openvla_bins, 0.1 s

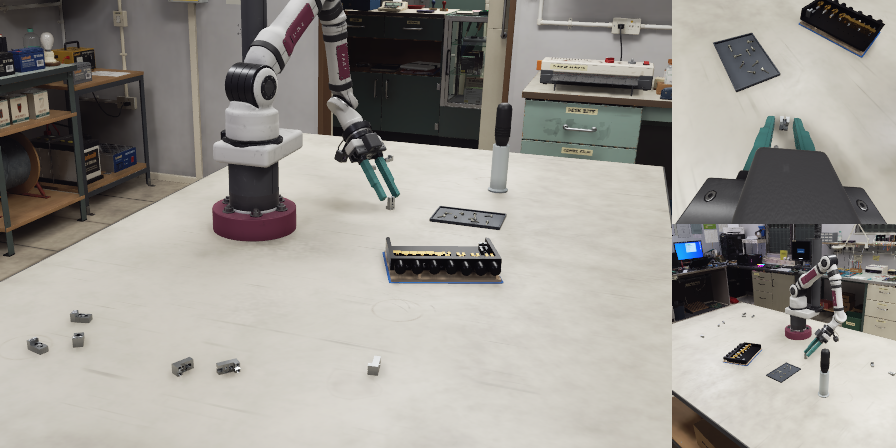R 115 -68 1707, 41 86 -30, -80 18 -57, 27. Camera 532, 1 -94 -33

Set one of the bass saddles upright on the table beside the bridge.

128 128 128 128 129 128 85
